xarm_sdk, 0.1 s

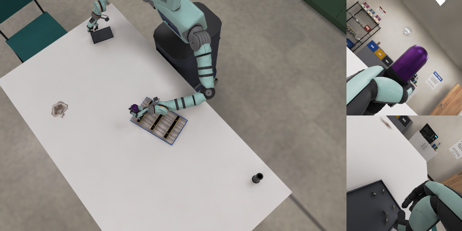R 465 -450 34, 7 -1 -100, 99 -11 7, 1, tips 15 29 90, 15 49 92, 6 37 62. L 647 239 182, 41 -90 15, -89 -43 -12, 0, tips 30 -52 87, 16 -29 66, 4 -26 63. Base. Camera 832 984 1909, -19 -29 -94, -76 64 -5
right.set_servo_cartesian([465.0, -450.2, 34.4, 176.2, 0.3, 83.9])
right.set_gripper_position(13)
right.move_thumb(14.7, 29.1, 90.4)
right.move_index(15.1, 49.4, 91.9)
right.move_middle(5.5, 36.5, 62.1)
left.set_servo_cartesian([647.2, 239.2, 182.4, -38.4, -78.9, 153.5])
left.set_gripper_position(0)
left.move_thumb(30.3, -52.2, 87.0)
left.move_index(16.2, -28.9, 66.3)
left.move_middle(4.2, -25.8, 63.4)
base.move(0.0, 0.0, 0.0)

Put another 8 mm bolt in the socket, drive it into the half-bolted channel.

right.set_servo_cartesian([465.7, -449.8, 34.2, 176.3, 0.3, 83.9])
right.set_gripper_position(11)
right.move_thumb(14.6, 29.2, 90.4)
right.move_index(15.1, 50.0, 91.8)
right.move_middle(5.5, 36.5, 61.5)
left.set_servo_cartesian([647.4, 239.7, 178.2, -34.6, -78.3, 149.8])
left.move_thumb(27.9, -63.2, 80.0)
left.move_index(16.4, -36.9, 42.2)
left.move_middle(3.9, -36.8, 46.5)
base.move(0.0, -0.2, 0.0)
